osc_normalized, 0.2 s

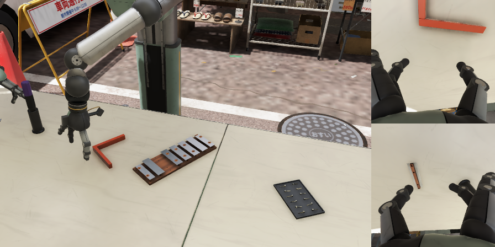R 545 -427 92, 13 18 -97, -44 89 11, 76, tips 0 -53 145, 23 99 133, 0 41 143, -23 103 129. L 685 5 67, 12 -9 -99, 55 83 -1, 102, tips 0 61 145, 23 -102 129, 0 -59 147, -23 -102 129. Base. Camera 1493 639 808, -80 -24 -56, -29 96 1

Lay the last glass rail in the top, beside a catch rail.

[0.153, -0.109, -0.084, -0.128, 0.142, 0.012, 0.07, 0.000, 0.030, -0.018, 0.000, 0.000, 0.000, 0.000, -0.045, -0.051, 0.000, 0.000, 0.000, 0.000, 0.000, 0.000, 0.000, 0.000, 0.000, -0.62, 0.000, 0.000, 0.000, 0.000, 0.000, 0.000, 0.000, 0.000, 0.000, 0.000, 0.000, 0.000, 0.000, 0.000, 0.000]
